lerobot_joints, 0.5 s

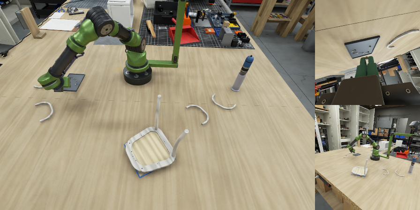R joints 17 48 -37 100 -41 74 -63, 159 -362 69, -72 -24 -65, 19 -97 15, 6. Camera 835 110 656, -68 1 -73, -2 100 3
{"j1.pos": 16.8, "j2.pos": 47.5, "j3.pos": -37.4, "j4.pos": 99.8, "j5.pos": -41.2, "j6.pos": 73.8, "j7.pos": -63.3, "grip.pos": 7}

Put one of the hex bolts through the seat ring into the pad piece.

{"j1.pos": 2.8, "j2.pos": 46.1, "j3.pos": -39.9, "j4.pos": 101.3, "j5.pos": -36.3, "j6.pos": 65.6, "j7.pos": -38.8, "grip.pos": 0}
